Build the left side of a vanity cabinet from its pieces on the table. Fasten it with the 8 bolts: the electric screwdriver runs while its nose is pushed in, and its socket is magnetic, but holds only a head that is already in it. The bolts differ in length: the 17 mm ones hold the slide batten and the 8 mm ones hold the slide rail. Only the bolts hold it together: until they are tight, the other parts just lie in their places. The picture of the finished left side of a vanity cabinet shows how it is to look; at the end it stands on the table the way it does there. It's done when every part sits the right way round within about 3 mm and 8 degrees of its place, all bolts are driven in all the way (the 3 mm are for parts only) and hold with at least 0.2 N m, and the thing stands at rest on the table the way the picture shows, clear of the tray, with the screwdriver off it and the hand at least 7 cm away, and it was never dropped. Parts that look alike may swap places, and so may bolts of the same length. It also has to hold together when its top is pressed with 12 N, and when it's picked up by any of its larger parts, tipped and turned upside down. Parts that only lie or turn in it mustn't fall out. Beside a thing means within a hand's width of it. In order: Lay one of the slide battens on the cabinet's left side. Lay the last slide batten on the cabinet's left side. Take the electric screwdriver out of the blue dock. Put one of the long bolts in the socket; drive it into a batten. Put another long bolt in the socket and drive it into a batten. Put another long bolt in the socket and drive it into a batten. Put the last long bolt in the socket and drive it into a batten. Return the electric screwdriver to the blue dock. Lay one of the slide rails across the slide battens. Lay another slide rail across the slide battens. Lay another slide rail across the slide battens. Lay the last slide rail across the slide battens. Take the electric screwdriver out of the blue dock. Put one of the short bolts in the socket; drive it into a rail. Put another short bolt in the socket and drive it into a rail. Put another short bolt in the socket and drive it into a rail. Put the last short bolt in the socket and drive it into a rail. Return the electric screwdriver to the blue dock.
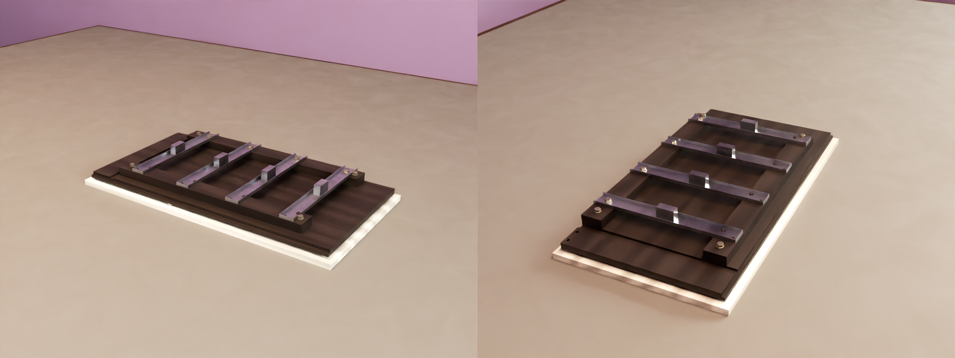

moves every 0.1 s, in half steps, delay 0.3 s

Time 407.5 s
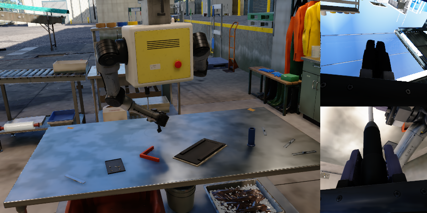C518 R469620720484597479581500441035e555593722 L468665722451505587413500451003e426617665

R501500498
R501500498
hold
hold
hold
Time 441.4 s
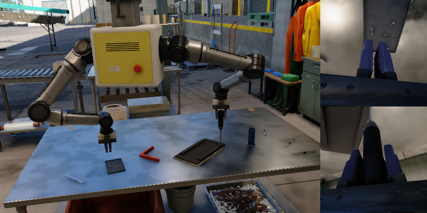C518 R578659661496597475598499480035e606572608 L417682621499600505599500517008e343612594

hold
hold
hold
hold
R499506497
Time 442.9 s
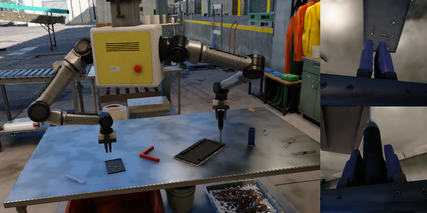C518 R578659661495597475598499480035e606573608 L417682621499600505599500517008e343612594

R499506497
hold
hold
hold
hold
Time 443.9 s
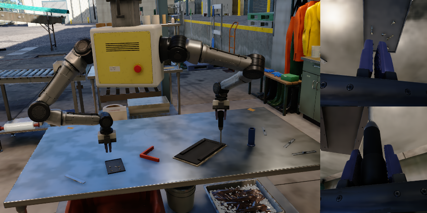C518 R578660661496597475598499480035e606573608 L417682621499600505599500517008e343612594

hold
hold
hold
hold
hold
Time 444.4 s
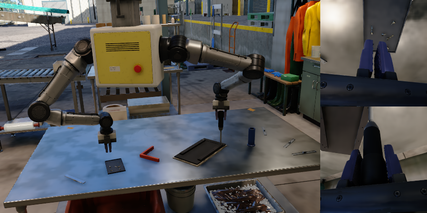C518 R578660661495597475598500480035e606573608 L417682621499600505599500517008e343612594

hold
R500506500
hold
hold
hold
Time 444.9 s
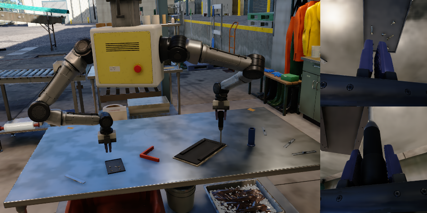C518 R578660661495597475598500480035e606573608 L417682621499600505599500517008e343612594

hold
hold
R499506497
hold
R498506499502500501500
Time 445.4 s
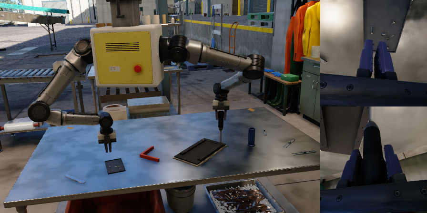C518 R578660661495597475598500481035e606573608 L417682621499600505599500517008e343612594

hold
hold
hold
hold
R498506499
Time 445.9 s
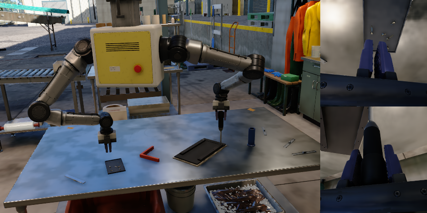C518 R578660661495597475598500481035e606573608 L417682621499600505599500517008e343612594

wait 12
R496504499501500498500
R494500500499500496500
R484500503498496489500
R471502505496492482500
R462504506494492475500
R459506507495496473500
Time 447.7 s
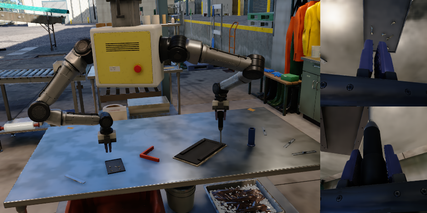C518 R577660661497597475598498481035e606574608 L417682621499600505599500517008e343612594

R459508507495500473500
R461508508494502475500
R466508507495500477500e477538543
R468506508497500480500
R476500507497500484500
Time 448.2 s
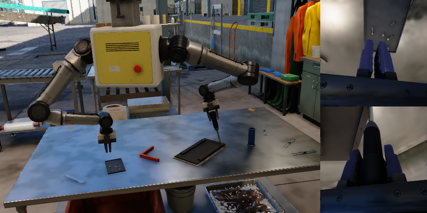C518 R568661663522593470595473486035e602584617 L416682621499600505599500517008e343612594

R486494504
R496488501499500497500
R500484500
R500488500
R500494500
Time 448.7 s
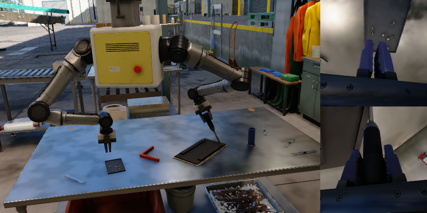C518 R560662664537587467589457487035e596592625 L416682621499600505599500517008e343612594

hold
hold
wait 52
L500504500
L500516500
L500534500
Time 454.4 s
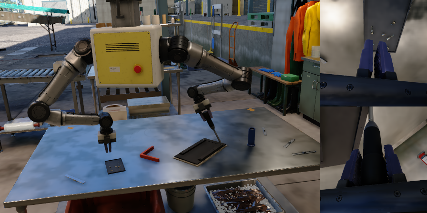C518 R560660664538587467589456487035e597591625 L417682621499600505599500517008e343612594

L500558500
L500570500
L500560500
L500540500
L500518500
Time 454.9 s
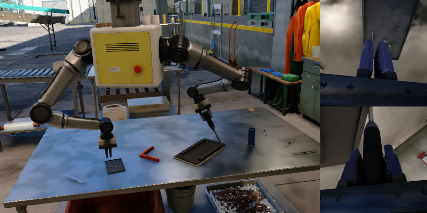C518 R560660664538587467589456487035e597591625 L416692621499600505599500517008e345614594

hold
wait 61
L499502502500498500504
L499508504500496500500
L499514504500494500500
L499518504500492500500
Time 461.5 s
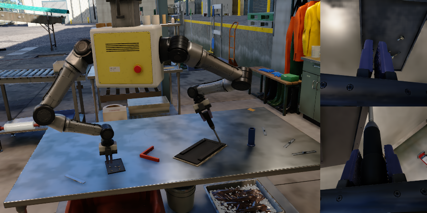C518 R560660664538587467589456487035e597591625 L416699621499600505599500517008e348616595

L499518504500492500500e507504505
L499516504
L499512502
L500510500
R500498500 L500508500
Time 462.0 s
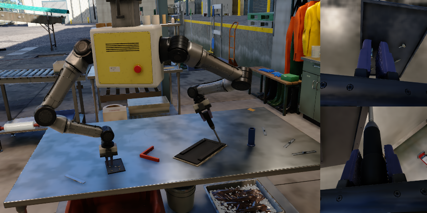C518 R560660664538587467589456487035e597591625 L416703622498600505597500523012e349617595

L502506501
L502504501
hold
L502502501500500500497
hold
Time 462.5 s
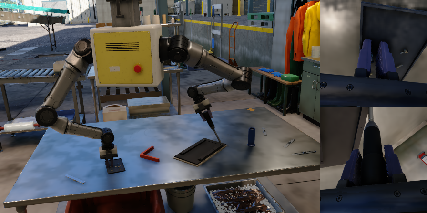C518 R560660664538587467589456487035e597591625 L416705622498600505597500523011e350618595

hold
hold
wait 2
L500502500502500501497
hold
L498502499500500500500
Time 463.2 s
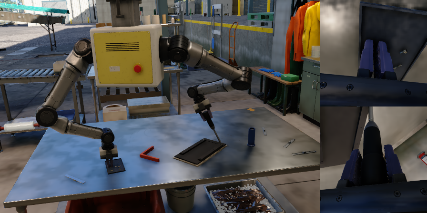C518 R560660664538587467589456487035e597591625 L416705622499600505597500523007e350618595

hold
hold
hold
hold
hold
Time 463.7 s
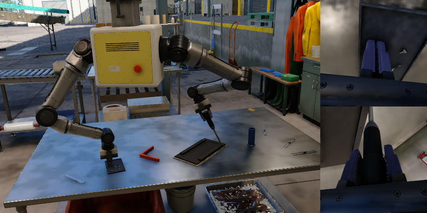C518 R560660664538587467589456487035e597591625 L416705622499600505597500524002e350618595

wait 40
R500494500 L498498499
R500488500 L498492499
R494474504 L503484503
R485460512501502503500 L510474508497498497500
R467450520502502507500 L526470522493496491500
R450444527502502513500e496494530 L548470538486492485500
R439442534503502516500e495482549 L564474552481488481500
R436440539503502516500e493474561 L572474559478488478500
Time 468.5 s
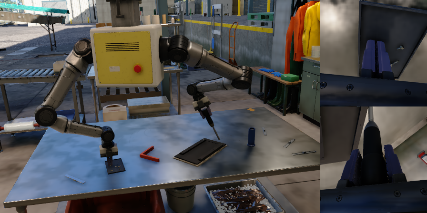C518 R559654665537587467589457486035e597590626 L417702623499600504597499524002e349618595

R431440539503502516500e489470566 L576474561477488475500
R429440539504502518500e486470563 L574476560474488476500
R431440539504502518500e486468563 L574478560472488477500
R433442540502502518500 L575478558474488476500
R433442540503502516500 L573476557474488478500
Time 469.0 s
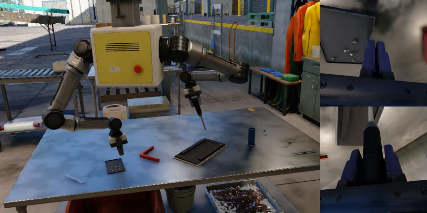C518 R542639674523592469594471484035e595585639 L434694636518598488593487535002e356626605

R431442535504500518500e473484552 L571476557471488479500
R432444536504500518500e476466555 L572476559471488479500
R436444539505502517500 L573476557471490479500
R444454533504502514500 L570476554471490479500
R455470525502502511500 L566476555471490479500
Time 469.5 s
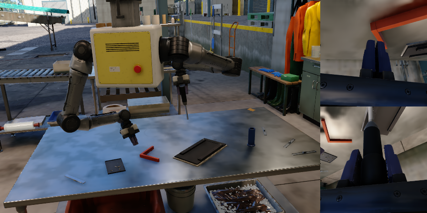C518 R523623684507596472598487482035e590579655 L454688652540586467584479550002e371635618

R472484513502502507500 L564476552471492481500
R489496507 L564476554471492481500
R499502502 L564474554470492483500
R500502500 L564474552468492482500
L562476553468494482500
